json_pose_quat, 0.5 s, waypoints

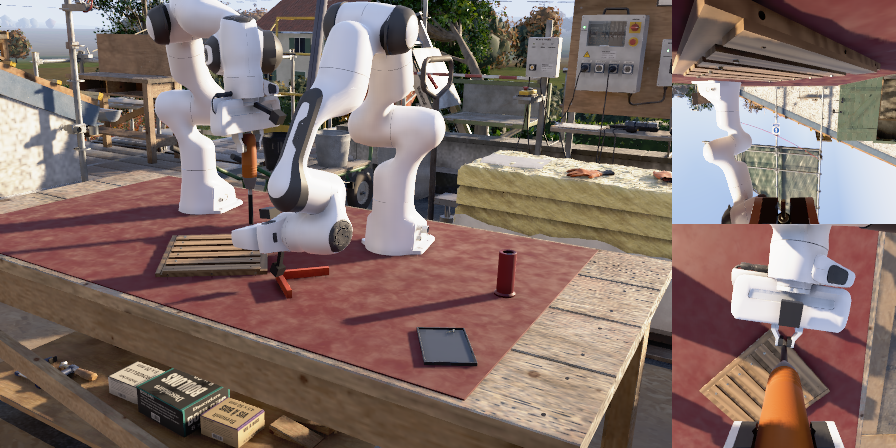R 449 189 1080, 0 7 -100, 100 -4 0, 34. L 451 201 884, -17 -97 -15, 99 -17 0, 8. Camera 1625 1195 1341, -80 -52 -28, -55 84 1
{"right": {"position": [0.449, 0.189, 1.080], "rotation": [0.026, -0.719, -0.694, -0.025], "gripper": 0.034}, "left": {"position": [0.451, 0.201, 0.884], "rotation": [0.418, 0.581, 0.489, -0.498], "gripper": 0.008}}

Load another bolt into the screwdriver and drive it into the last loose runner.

{"right": {"position": [0.453, 0.183, 1.093], "rotation": [0.028, -0.720, -0.692, -0.026], "gripper": 0.025}, "left": {"position": [0.456, 0.235, 0.886], "rotation": [0.400, 0.602, 0.479, -0.498], "gripper": 0.009}}
